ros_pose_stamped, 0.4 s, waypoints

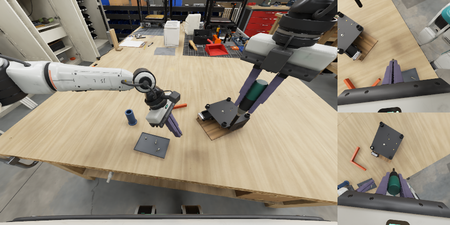R 389 -229 268, 0 0 -100, -75 -67 0, 30. L 401 -39 89, -15 -43 -89, -91 40 -4, 3. Base. Head 0 48. Camera 149 0 501, 67 0 -74, 0 -100 0
right_pose: {position: {x: 0.3890, y: -0.2294, z: 0.2676}, orientation: {x: -0.913, y: 0.409, z: -0.002, w: 0.001}}
right_gripper: {position: 0.0300}
left_pose: {position: {x: 0.4011, y: -0.0388, z: 0.0893}, orientation: {x: 0.526, y: -0.818, z: 0.145, w: 0.182}}
left_gripper: {position: 0.0028}
base: {forward: 0.0000, left: 0.0000, turn_left: 0.000}
head: {pan: -0.002, tilt: 0.839}

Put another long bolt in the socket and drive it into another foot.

right_pose: {position: {x: 0.3885, y: -0.2294, z: 0.2676}, orientation: {x: -0.910, y: 0.416, z: 0.000, w: 0.003}}
right_gripper: {position: 0.0000}
left_pose: {position: {x: 0.3940, y: -0.1219, z: 0.1096}, orientation: {x: 0.514, y: -0.713, z: 0.304, w: 0.369}}
left_gripper: {position: 0.0000}
base: {forward: 0.0000, left: 0.0000, turn_left: -0.001}
